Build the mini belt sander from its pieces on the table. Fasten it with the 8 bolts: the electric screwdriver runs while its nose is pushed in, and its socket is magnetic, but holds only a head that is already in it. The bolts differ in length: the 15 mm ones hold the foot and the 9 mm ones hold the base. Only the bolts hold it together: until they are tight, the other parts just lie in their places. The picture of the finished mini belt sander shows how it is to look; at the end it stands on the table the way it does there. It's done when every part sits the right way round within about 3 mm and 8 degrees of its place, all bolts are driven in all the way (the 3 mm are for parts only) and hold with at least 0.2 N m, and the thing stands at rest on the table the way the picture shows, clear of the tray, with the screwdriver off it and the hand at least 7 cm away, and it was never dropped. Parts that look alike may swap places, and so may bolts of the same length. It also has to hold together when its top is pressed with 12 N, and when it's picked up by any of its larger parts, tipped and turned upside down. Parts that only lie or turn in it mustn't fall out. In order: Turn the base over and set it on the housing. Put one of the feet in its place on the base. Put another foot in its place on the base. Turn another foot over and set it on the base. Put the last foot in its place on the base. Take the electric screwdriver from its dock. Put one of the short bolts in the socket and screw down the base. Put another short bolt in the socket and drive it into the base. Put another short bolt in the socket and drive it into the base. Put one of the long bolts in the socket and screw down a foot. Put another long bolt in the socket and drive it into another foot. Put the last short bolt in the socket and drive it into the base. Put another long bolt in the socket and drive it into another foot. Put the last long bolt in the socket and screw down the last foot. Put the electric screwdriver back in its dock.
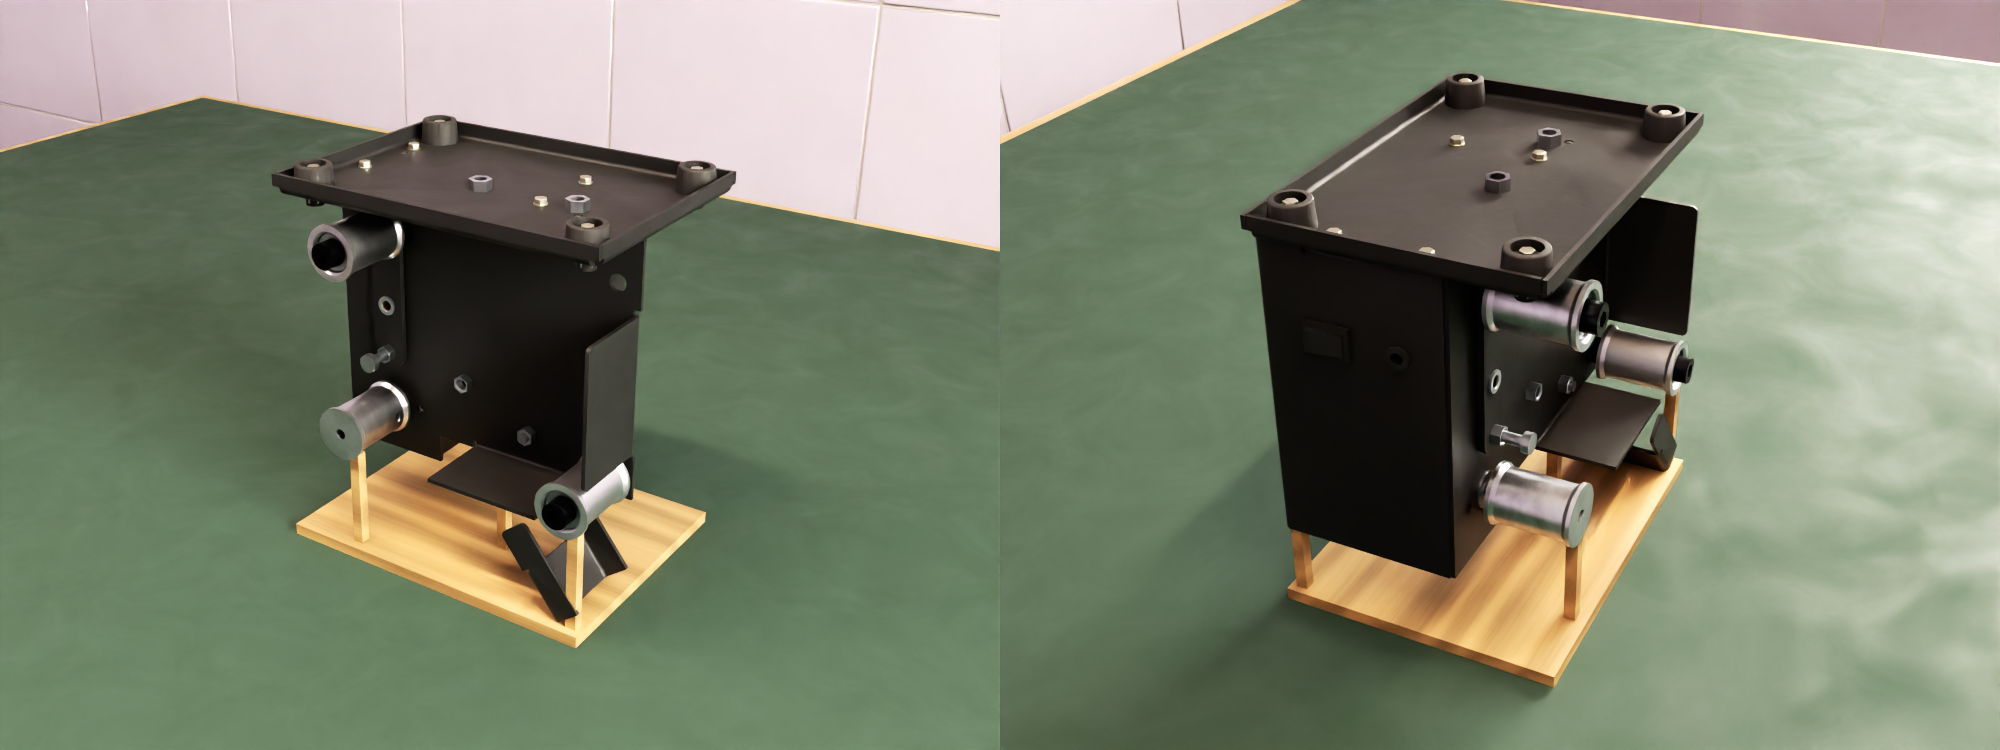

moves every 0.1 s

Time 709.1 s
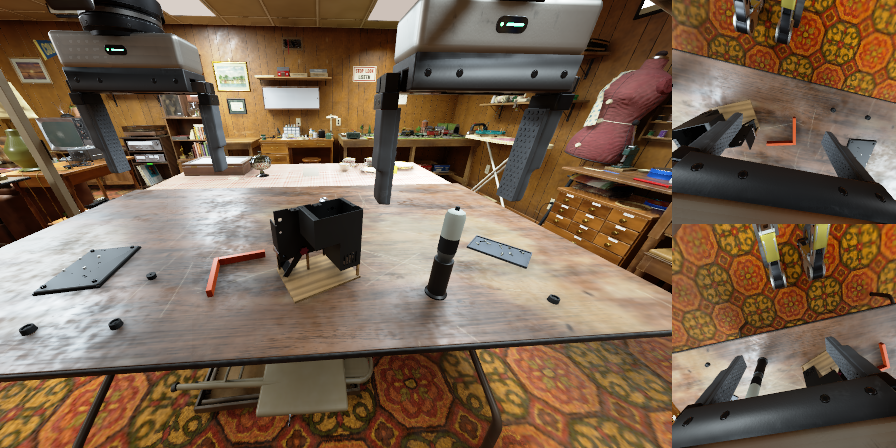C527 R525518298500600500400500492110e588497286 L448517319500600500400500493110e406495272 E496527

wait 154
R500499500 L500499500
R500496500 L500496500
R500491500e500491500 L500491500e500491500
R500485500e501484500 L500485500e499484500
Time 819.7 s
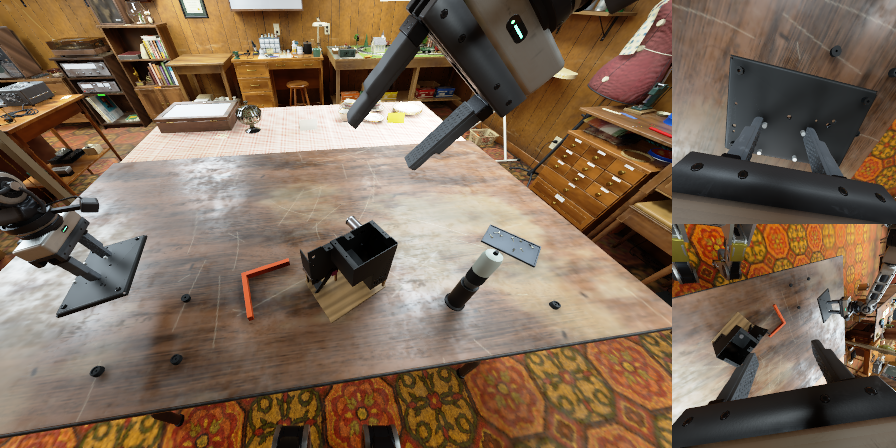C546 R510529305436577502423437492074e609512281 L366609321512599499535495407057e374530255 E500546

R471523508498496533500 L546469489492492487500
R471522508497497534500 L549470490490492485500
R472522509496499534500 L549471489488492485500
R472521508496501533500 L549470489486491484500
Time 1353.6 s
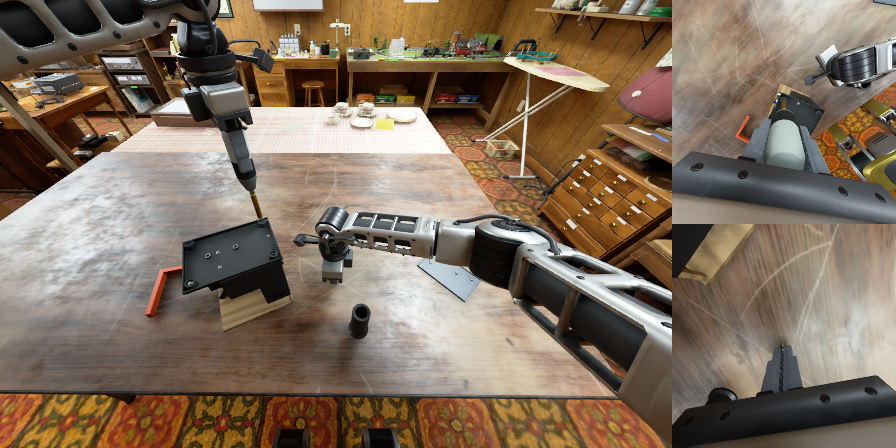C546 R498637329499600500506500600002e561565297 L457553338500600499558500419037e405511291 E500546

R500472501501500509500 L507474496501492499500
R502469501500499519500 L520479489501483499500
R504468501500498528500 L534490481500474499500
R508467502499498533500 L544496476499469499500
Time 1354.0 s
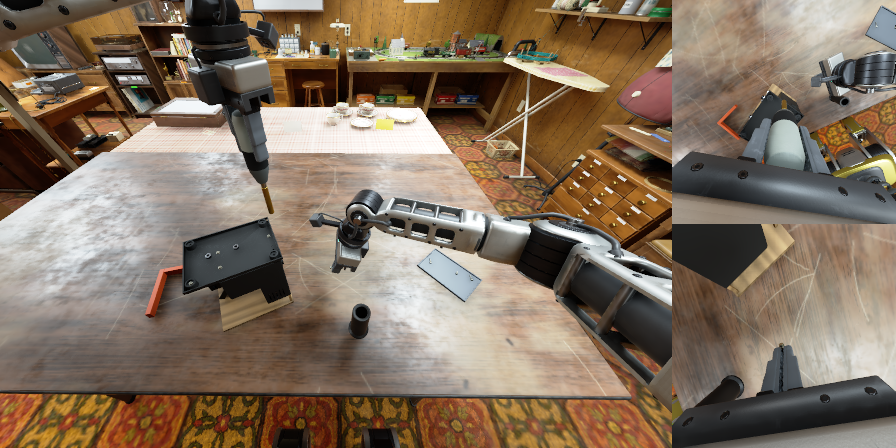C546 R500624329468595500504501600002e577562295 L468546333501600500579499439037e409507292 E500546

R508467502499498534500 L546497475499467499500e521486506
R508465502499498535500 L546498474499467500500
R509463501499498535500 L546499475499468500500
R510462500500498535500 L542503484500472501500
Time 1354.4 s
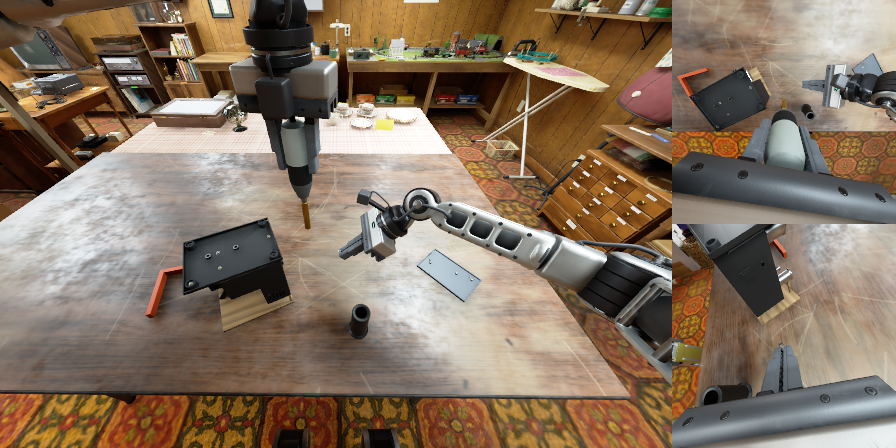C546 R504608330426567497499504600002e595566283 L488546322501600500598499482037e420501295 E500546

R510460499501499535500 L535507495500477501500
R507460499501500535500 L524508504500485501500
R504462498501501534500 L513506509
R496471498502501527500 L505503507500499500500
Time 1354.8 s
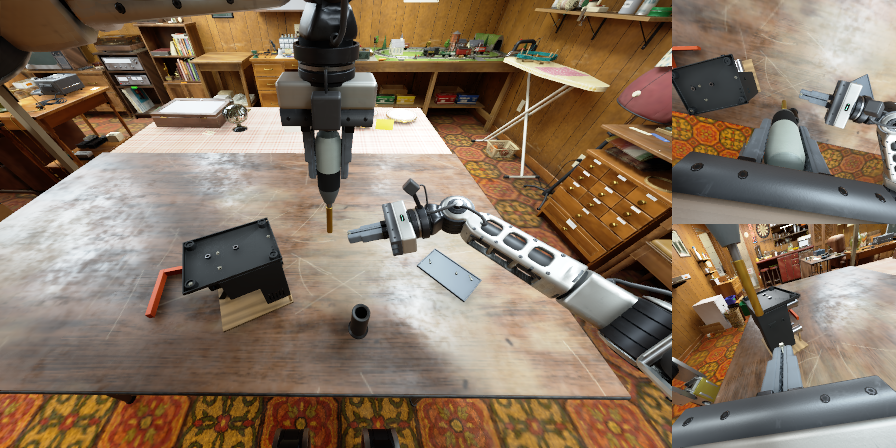C546 R506592329403524498499501600002e600574271 L497550324499600500600501500037e430501298 E500546

R486481499501501518500
R481490500500501509500
R483495500
R489498499
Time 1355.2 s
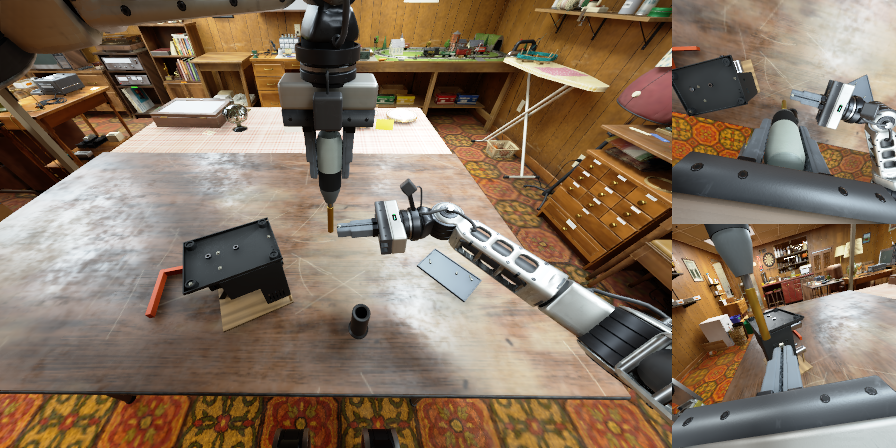C546 R500588329401513499499500600002e596579270 L497550324499600500600501500037e431501298 E500546

L500499500
hold
hold
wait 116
L501499502
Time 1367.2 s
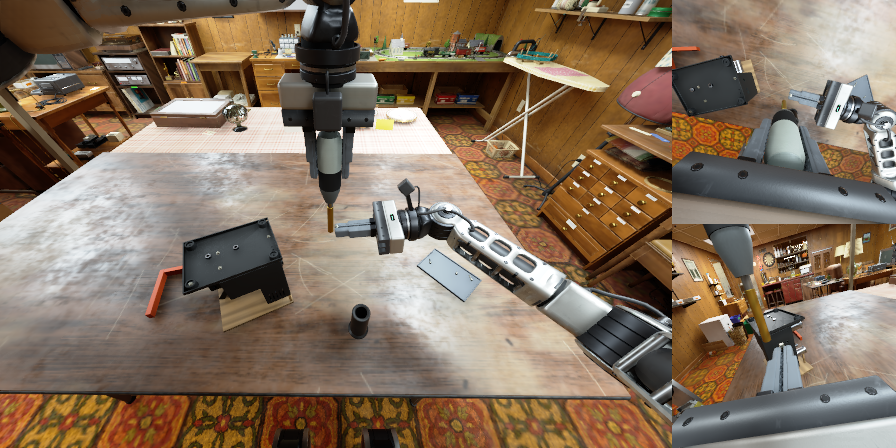C546 R499588329401513499500500600002e596579271 L497550324499600500600501500037e431501298 E500546

L502499503
L503499504
L503499504
L502499504
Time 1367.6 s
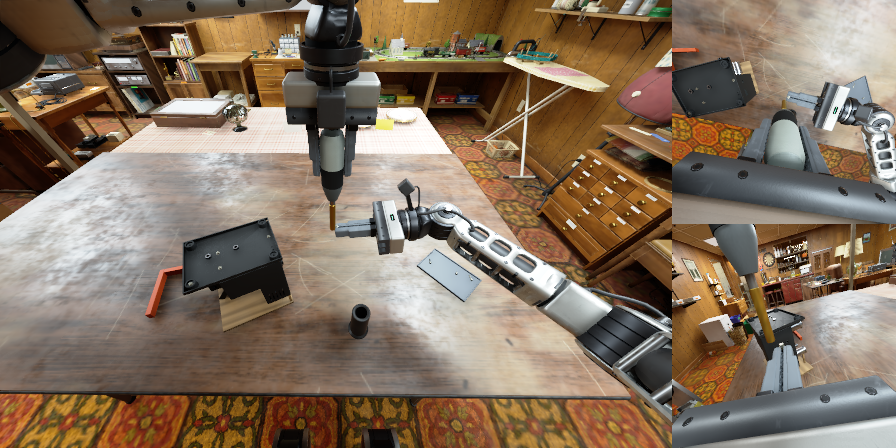C546 R499588329401513499500500600002e596579271 L498550326499600500600501500037e432501299 E500546

L502499504
L503499505
L503499504
L502499504
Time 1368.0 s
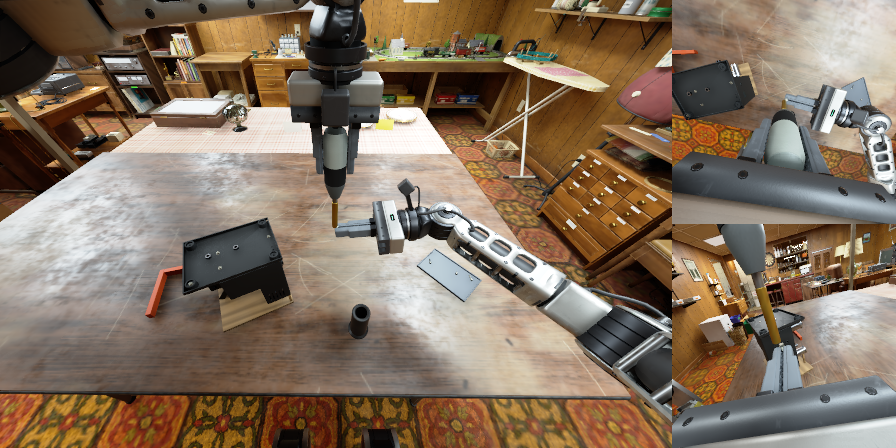C546 R499588329401513499500500600002e596579271 L499550328499600500600501500037e434502299 E500546

L502500503
L501501502
hold
L500500500
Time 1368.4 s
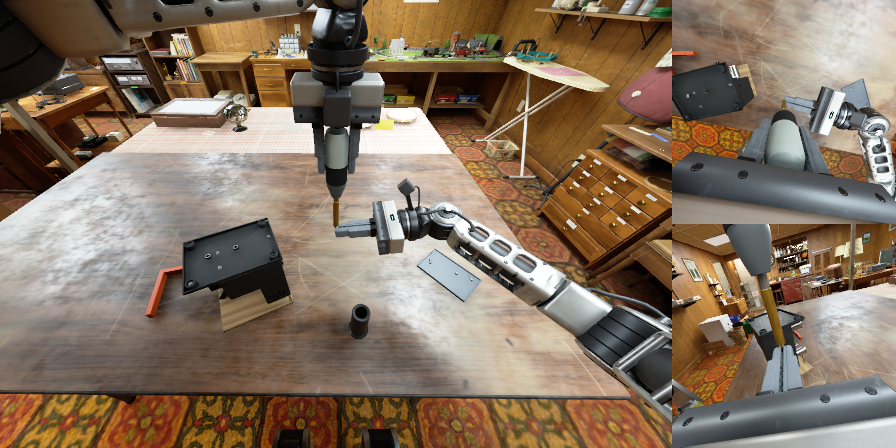C546 R499588329401513499500500600002e596579271 L500551329499600500600501500037e435502299 E500546

R500499500
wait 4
L500500500
L500501501
R500499500500500501500 L499501501
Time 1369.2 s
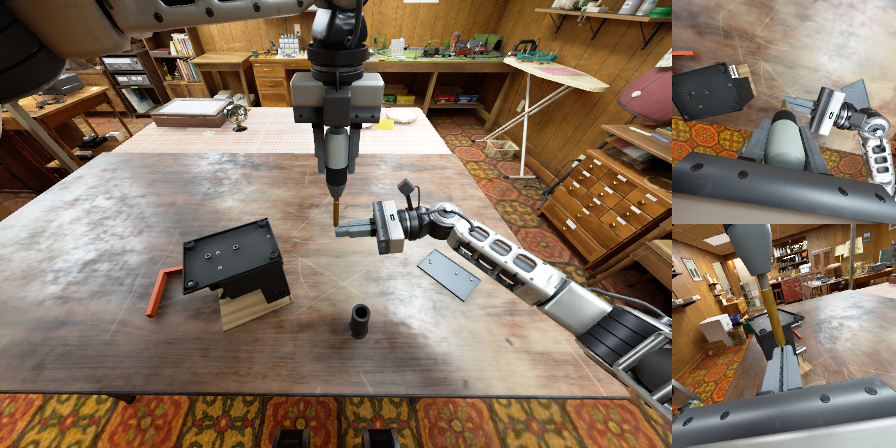C546 R499588329401513500500500600002e596579271 L500551329499600500600501500037e435502299 E500546

L499500500
L499500498
hold
L501500498
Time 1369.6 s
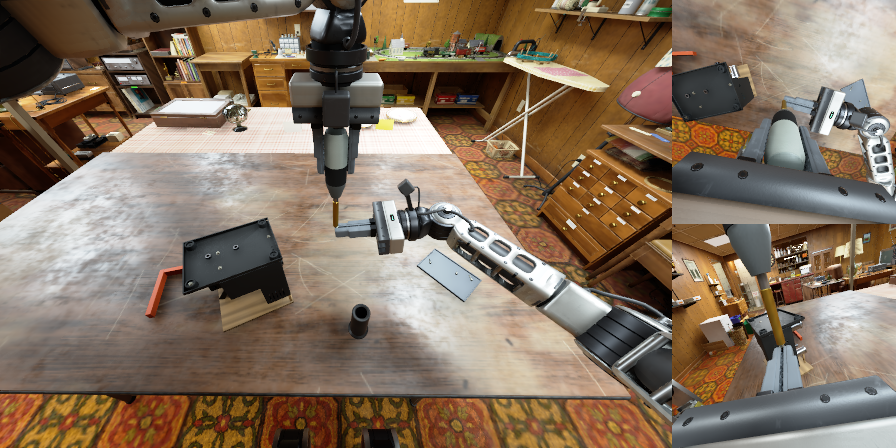C546 R499588329401513499499500600002e596579271 L500551329500600500600500500037e434502299 E500546

L502500499
L502500500
hold
L500501501
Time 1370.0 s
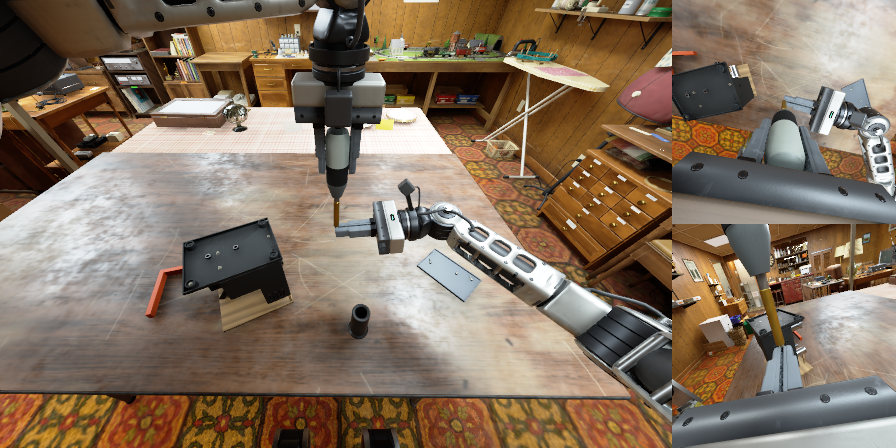C546 R499588329401513499500500600002e596579271 L500551329499600500600501500037e435502299 E500546

L499501501
hold
L499501499500501500500
L500501499500506500500
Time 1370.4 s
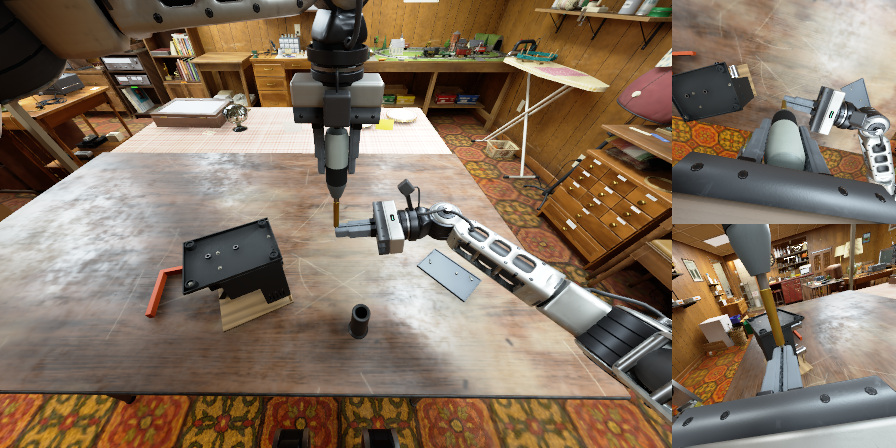C546 R499588329401513499500501600002e596579271 L500551329500600500600500499037e435502299 E500546

L500501499500512500500
L500501500500518500500
L500501500500523500500
L499501500500526500500
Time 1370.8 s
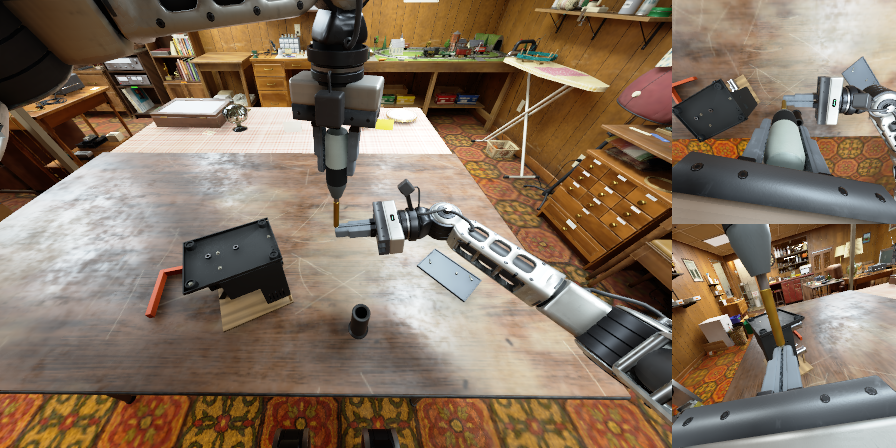C546 R499588329401513499500500600002e596579271 L500551329499600500595500470037e435503300 E500546

L499501500500527500500
L499501500500528500500
L500501500500528500500
L500501500500528500500
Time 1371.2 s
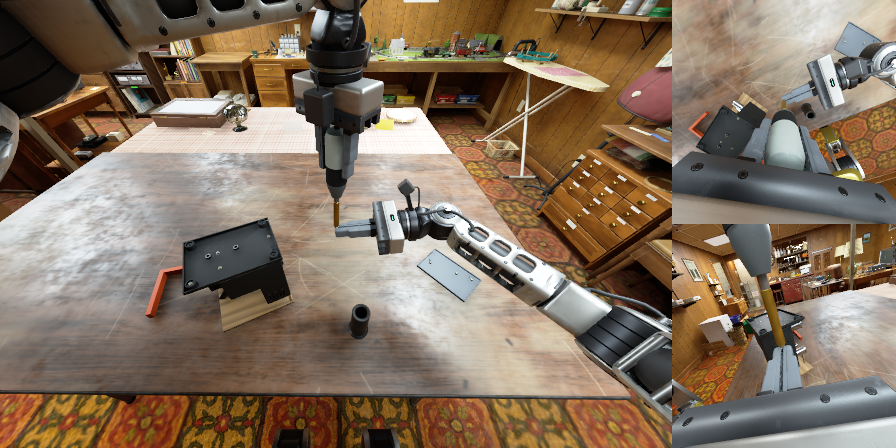C546 R499588329401513499500500600002e596579271 L500551329500600500575500434037e434505300 E500546

L499501500500528500500
L499501500500528500500
L499501500500528501500
L500501500500528501500
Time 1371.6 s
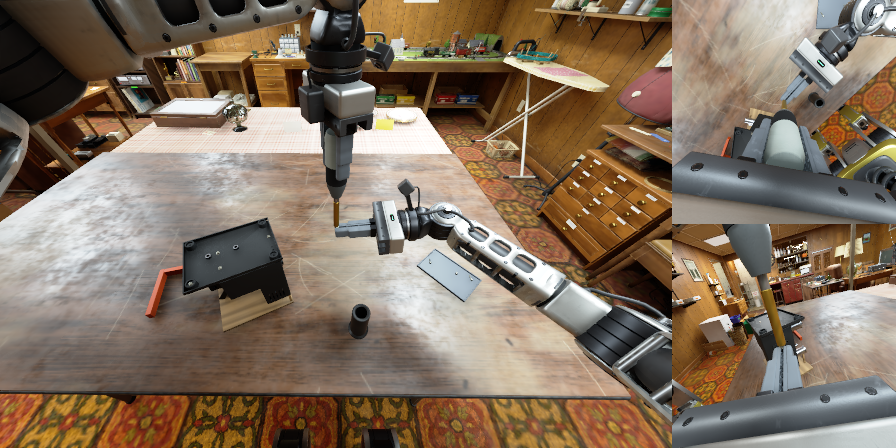C546 R499588329401513499500500600002e596579271 L499551329500600500546500411037e434507301 E500546

L500501500500528501500
L499501500500527500500e500501500
L499501500500525500500
L500500500500522501500
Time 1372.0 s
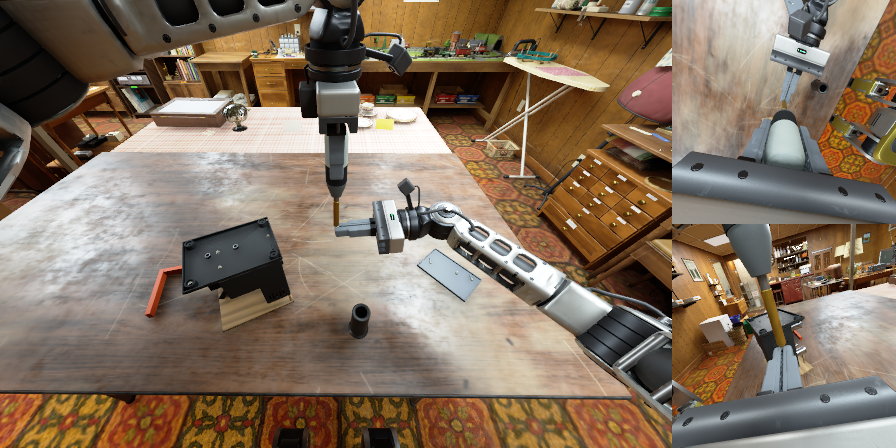C546 R499587329401513500500500600002e596579271 L499551329500600500504500400037e434508301 E500546

L500500500500519501500
L500501500500515500500
L499501500500511500500
hold
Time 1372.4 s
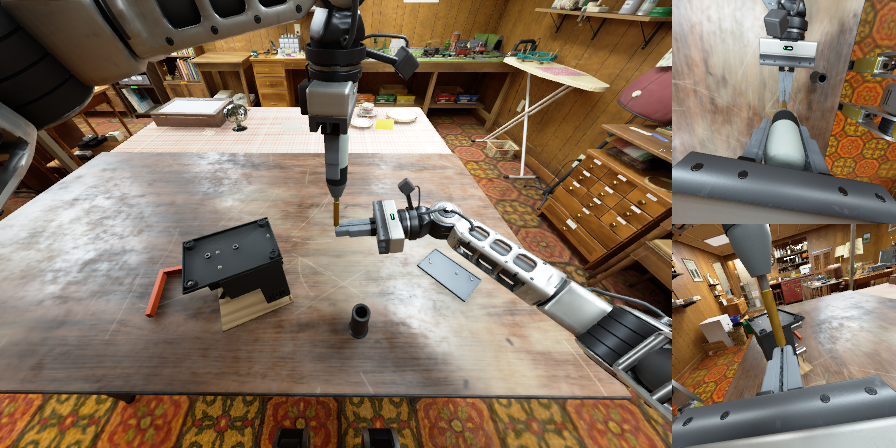C546 R499587329401513499500500600002e596579271 L499551329500600500484500401037e434508301 E500546

hold
hold
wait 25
L500501500500499501500
L500501500500494501500
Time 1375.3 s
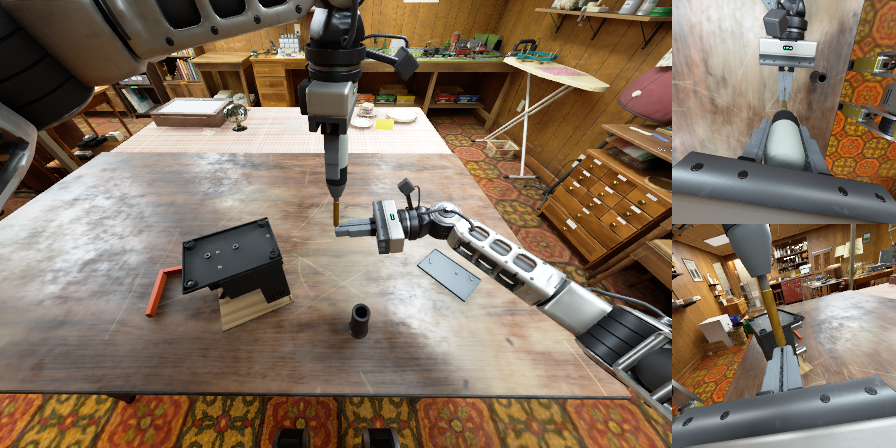C546 R499587329401513499500500600002e596579271 L499551329500600500484500401037e434508302 E500546

L500501499500487500500
L500500499500480500500
L500500499500476500500
L501501500500473500500
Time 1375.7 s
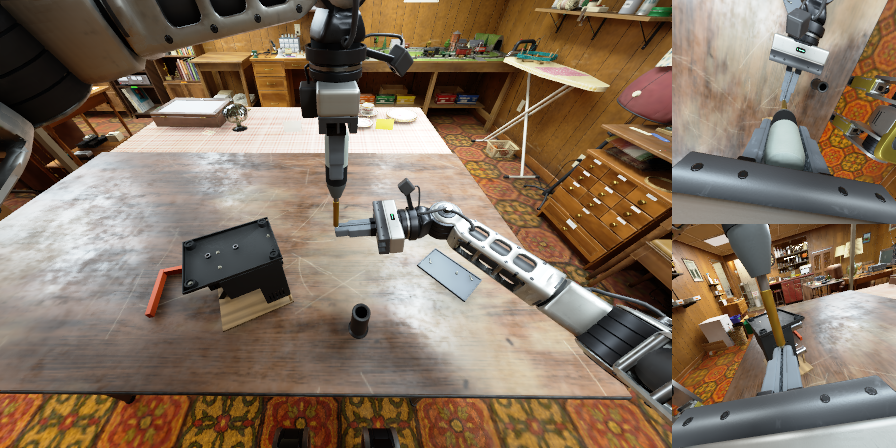C546 R499587329401513499499500600002e596579271 L499551329500600500511500401037e434508301 E500546

L501501500500472500500
L501500500500472500500
L501500499500473500500
L500500500500473500500
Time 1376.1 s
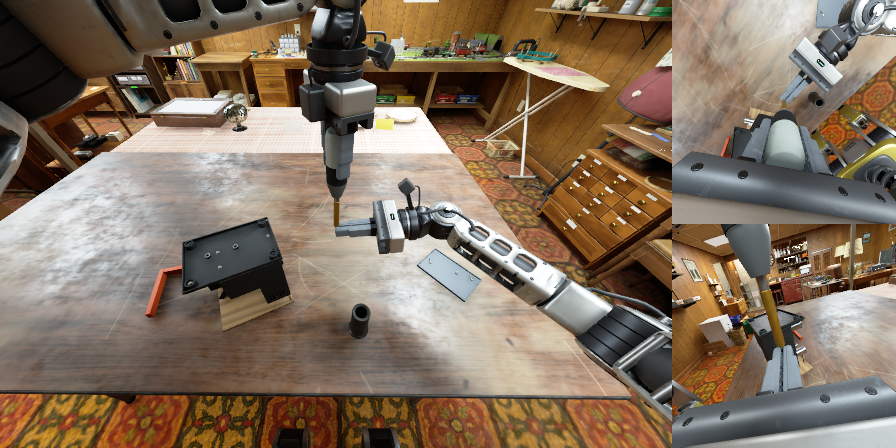C546 R499587329401513500500501600002e596579271 L500551329500600500550500414037e435506301 E500546

L500501500500472500500
L500501500500472500500
L500500500500473500500
L500500500500473501500
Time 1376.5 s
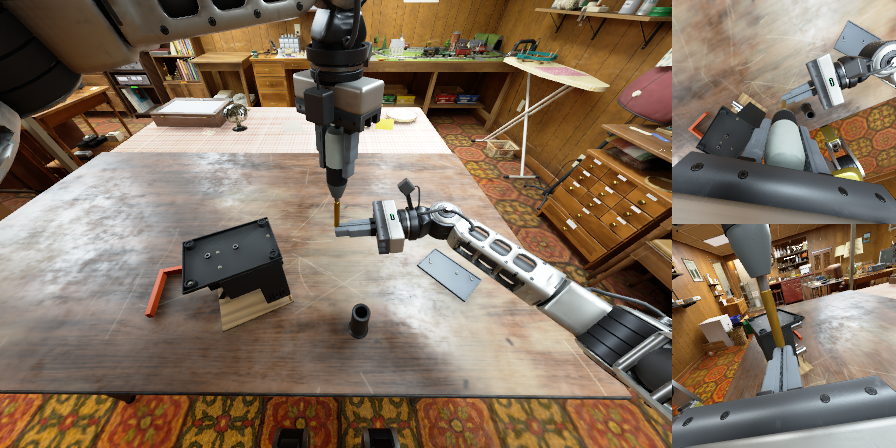C546 R499587329401513499500501600002e596579271 L500551329500600499578500437037e434505300 E500546

L501500500500472501500e501493498
L501501500500473500500
L500501500500475500500
L500500500500478500500
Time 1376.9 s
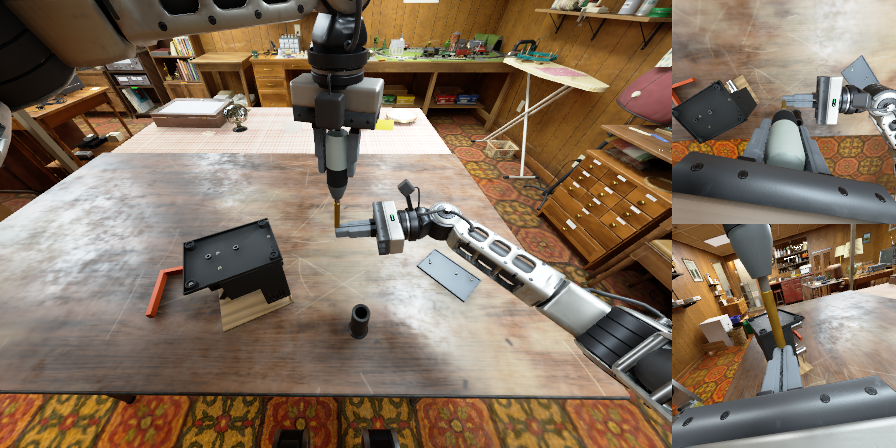C546 R499588329401513499499500600002e595579271 L500552329500600499597500478037e435503300 E500546

L500500500500482500500
L500500500500487500500
L500500500500491500500
L500500500500495500500
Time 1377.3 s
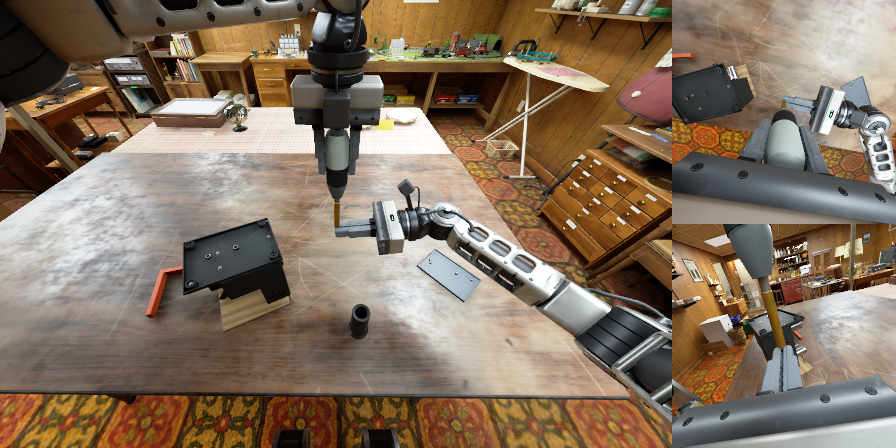C546 R499588329401513499500500600002e595579271 L500552329500600499600500499037e435503300 E500546

hold
hold
hold
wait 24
L500500500501502501500
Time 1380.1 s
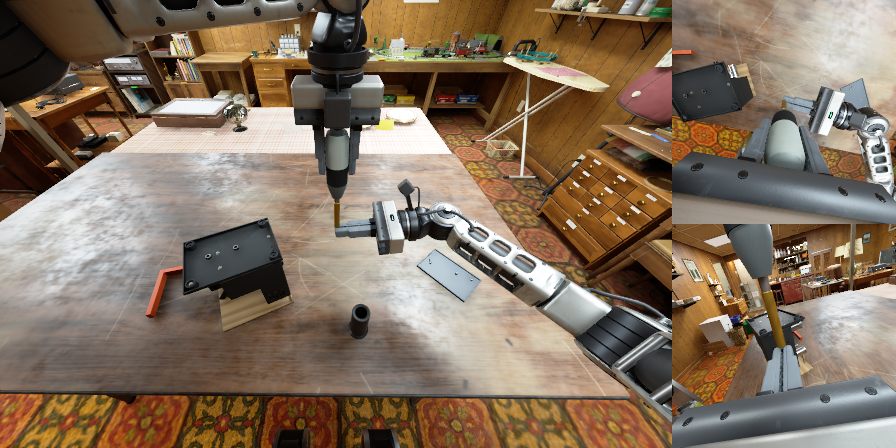C546 R499588329401513499500500600002e595579271 L500552329500600499600500500037e435503300 E500546

L500499500501509500500
L500498500500517500500
L500499500500524500500
L500499500500528500500
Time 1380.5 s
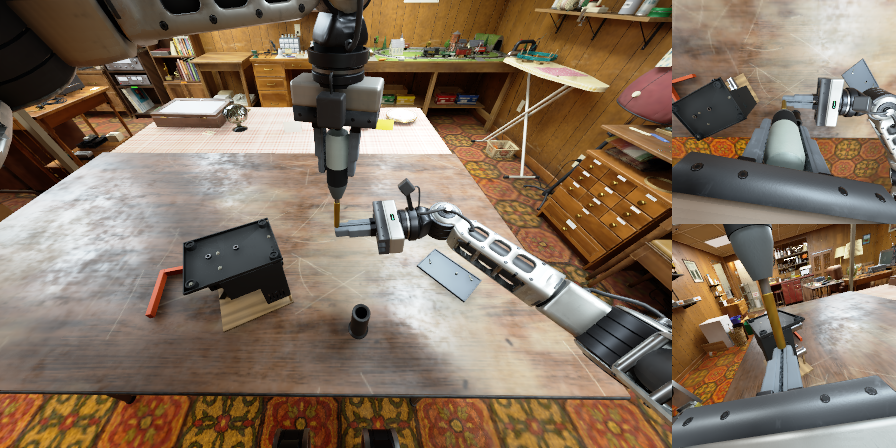C546 R499587329401512499500500600002e595579270 L500552329500600499596500472037e435504300 E500546

L500498500500530500500
L500498500500529500500
L500499500501524500500
L500499499500518500500
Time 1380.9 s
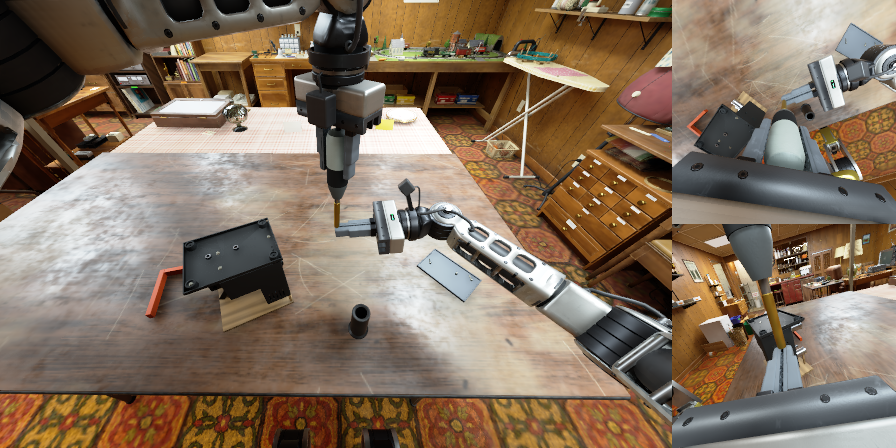C546 R499588329401512500500500600002e595579270 L500552329499600500578500437037e435505301 E500546

L500498500500509500500
hold
hold
hold
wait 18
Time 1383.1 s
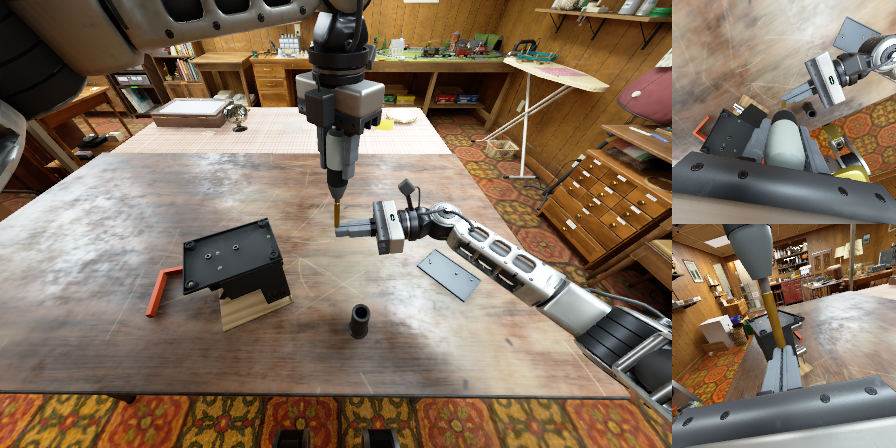C546 R499588329401512500500500600002e595580270 L500552329499600499575500434037e435506301 E500546

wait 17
R500501500501500500515
R500501500501500500508
hold
hold
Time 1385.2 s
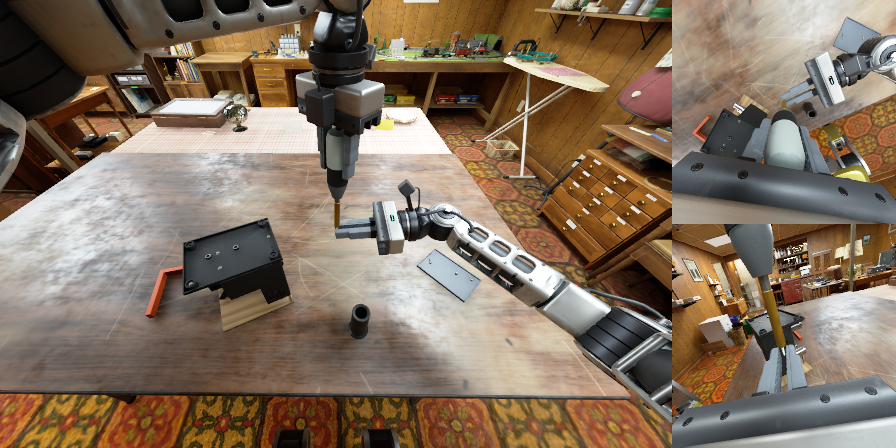C546 R499588329401512500500500600009e595580270 L500551329499600500575500434037e435506301 E500546

R503500499
R508501499
R516502500500500498500 L497497499
R525504500502499496500 L492494499
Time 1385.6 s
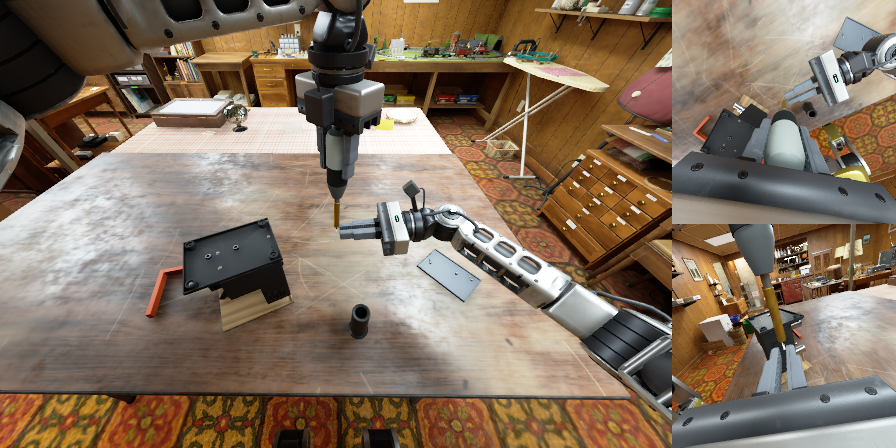C546 R503588329401513500500500600009e597579269 L500551329499600500575500434037e434506301 E500546

R535508501506497492500 L483492501499496500500
R542513503510496486500 L472491504498489501500
R547516505513494481506 L461492508498480501500
R549519506515492478500 L453494510498472502500
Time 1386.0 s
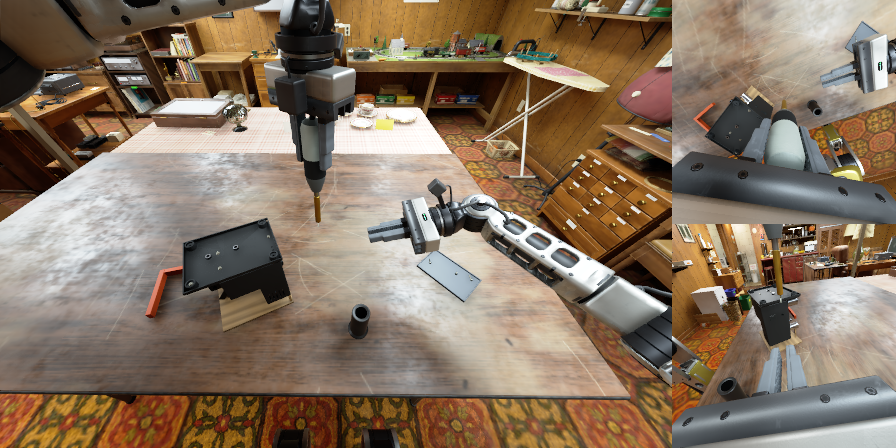C546 R520593330405532497492487599009e605572268 L488548331499600498585500447037e426505299 E500546

R550522507516490477500 L448495509499469502500e465496486
R550522508516488476497 L447493508501469501500
R551522508515487475500 L451495506502471500500
R551523507514486475500 L458500505502475500500
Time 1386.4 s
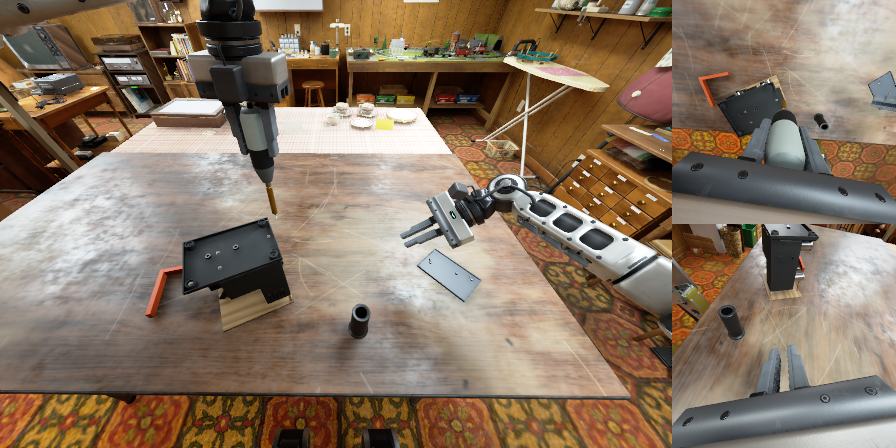C546 R542603334424564494468470590012e610564270 L466546334499600497600501490037e411504292 E500546

R552523506513485475500 L471506504502482500500
R553522506512485474500 L487510502501490500500
R553522505511486474500 L497509501501495500500
R553522504509486474500
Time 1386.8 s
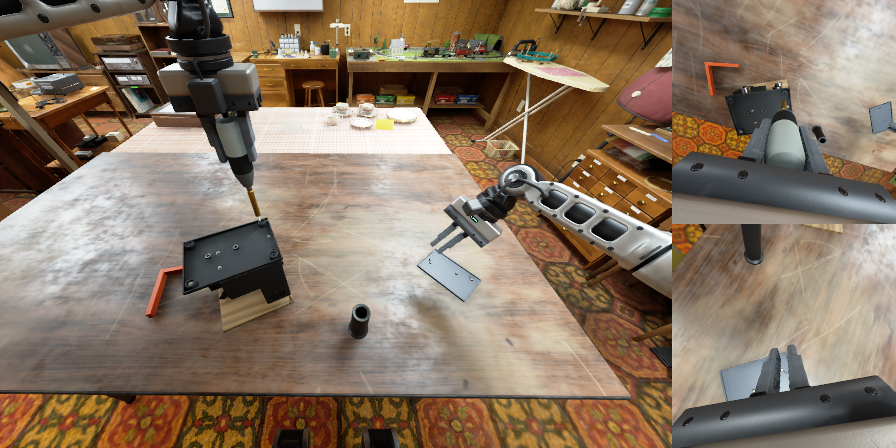C546 R565613336454589495439473574012e613558271 L458550335499600499600501509037e405506289 E500546

R551524504507487474500
R547526504506488475500
R537529502505490478500
R523529501503493482500 L500499499
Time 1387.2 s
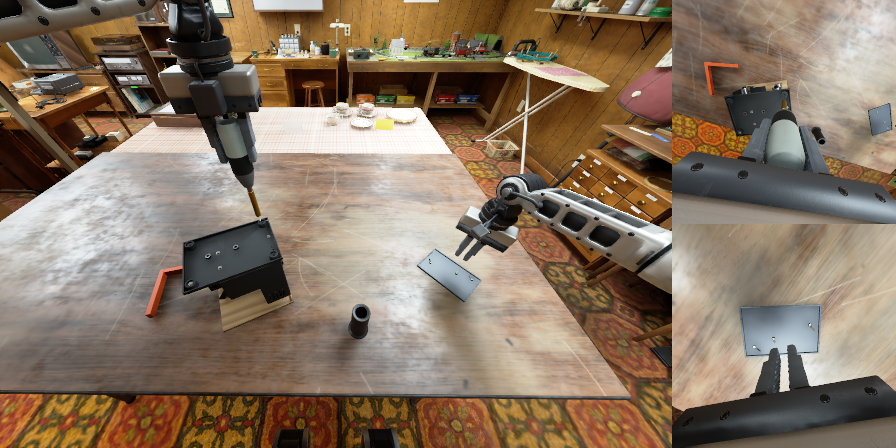C546 R585624338490599499420492560012e613557271 L458550335500600500600500509037e405506289 E500546

R511526501502496489500
R504519500501499495500
R501511499
R499505500
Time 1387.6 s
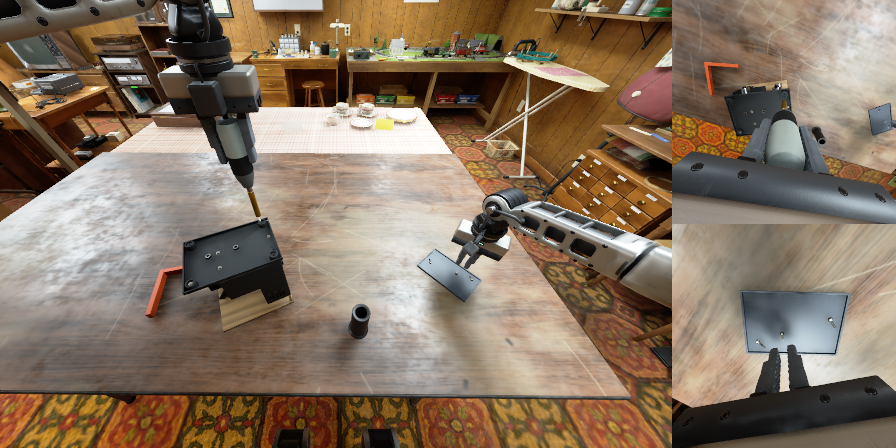C546 R588632338500600500418500557012e611559272 L458550335500600500600500509037e404506289 E500546

hold
hold
hold
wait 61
R500503499500501500500 L500501502
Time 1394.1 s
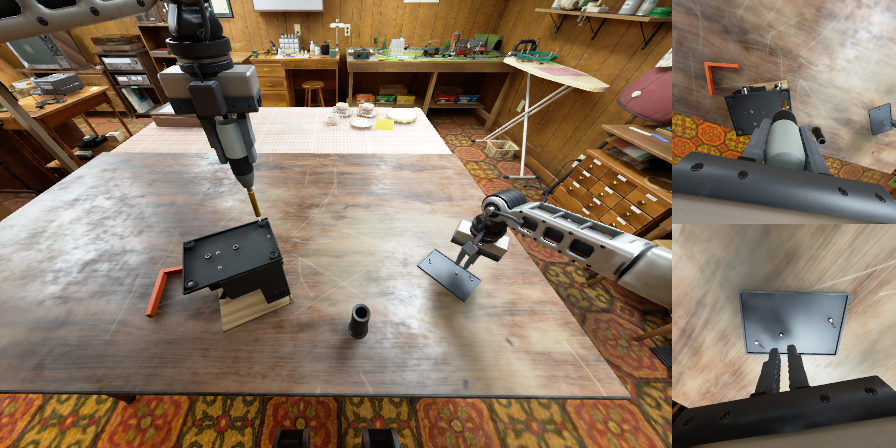C546 R588633338500600500418500557012e611559272 L458550335500600500600500509037e404506289 E500546

R499508498500502500500 L499504505
R499511498500503500500 L498506506
R499511498500504500500 L498507506
R499510498 L499505504
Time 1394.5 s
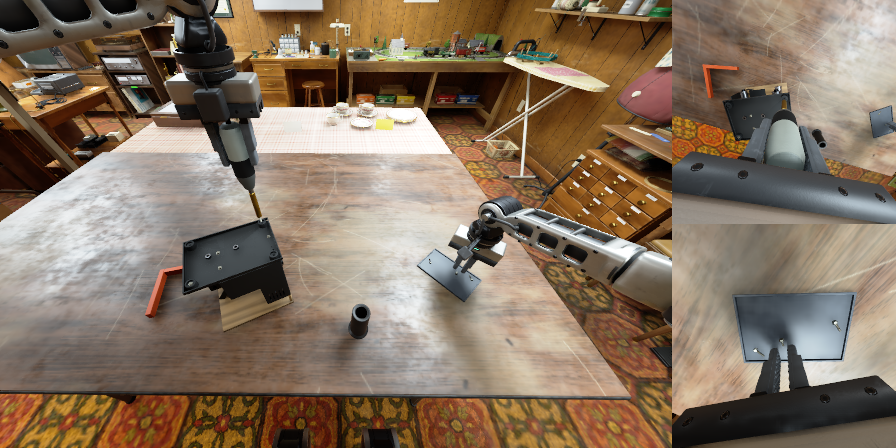C546 R587637338500600500420500560012e610561272 L457553337500600500600500509037e405507290 E500546

R499508499 L500503502
R499505500 L500501501
R499504500
R500503500 L500500500
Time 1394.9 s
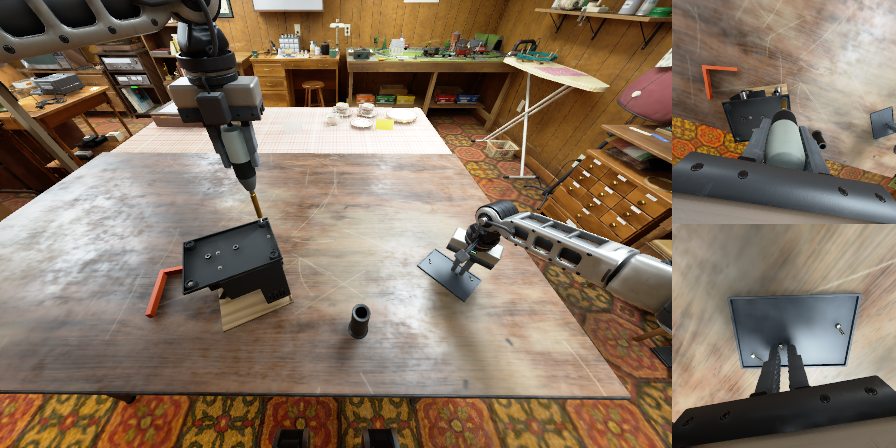C546 R587640337500600500421500561012e609562272 L457554338500600500600500509037e405508290 E500546

R500502500500500500489 L500500498
hold
L501499500
L501499502
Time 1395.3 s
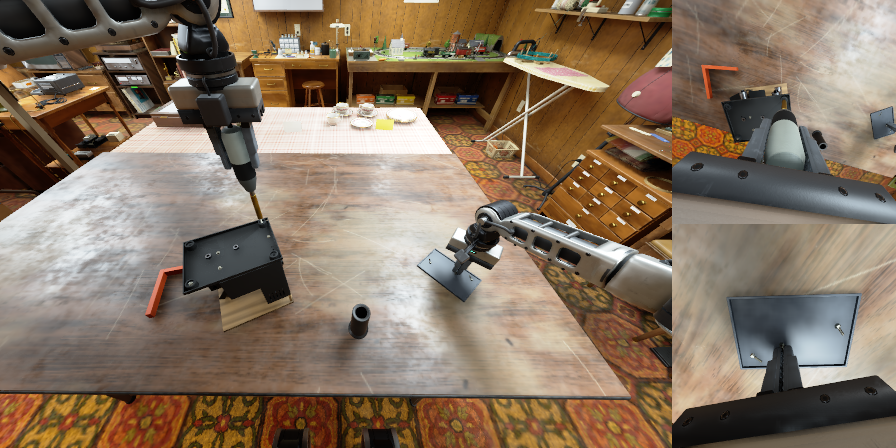C546 R587640338500600500421500561002e609562272 L458554338500600500600500509037e405508290 E500546

L499499501
L499499500
L501499499
hold
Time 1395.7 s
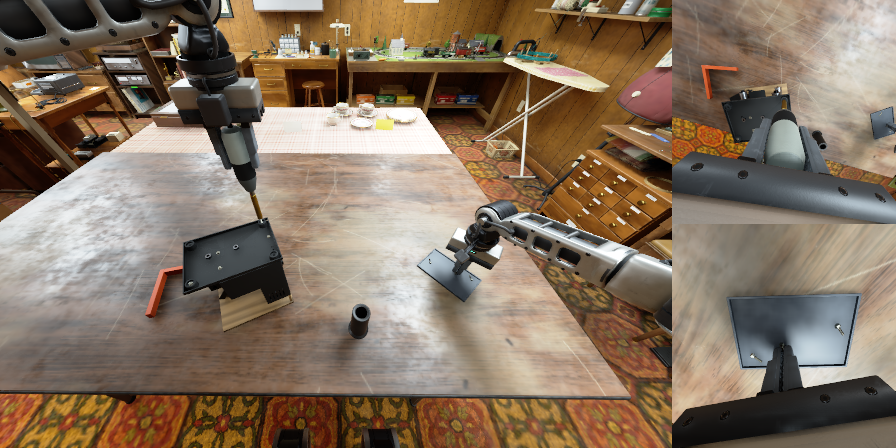C546 R587640338500600500421500561002e609562272 L458555338500600500600500509037e405508290 E500546

L501499501
L499499501
L499499499
L500499498
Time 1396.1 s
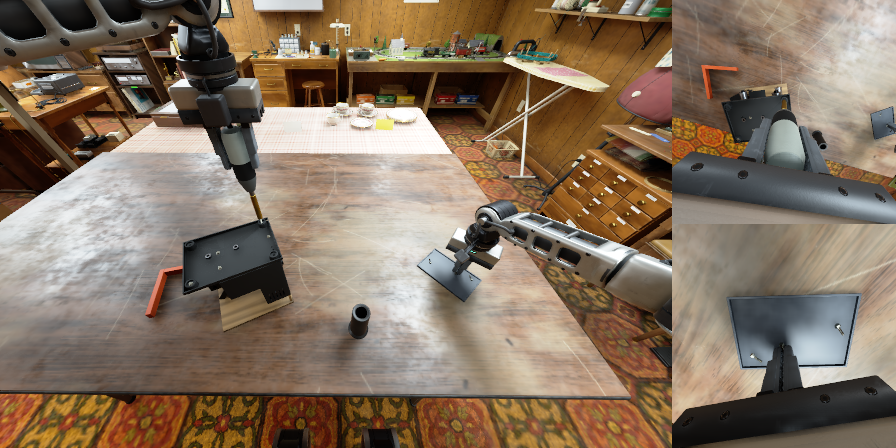C546 R587640338500600500421500561002e609562272 L457555338500600500600500509037e405508290 E500546

L502499500
L501499501
L499500501
L499500500
